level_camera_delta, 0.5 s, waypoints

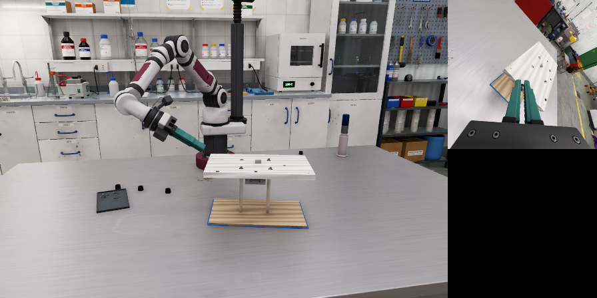R -71 254 888, 84 54 3, 37 -54 -75, 6. Camera 449, 0 28 96, 100 1 0

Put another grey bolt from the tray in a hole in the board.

R595485490562527472494
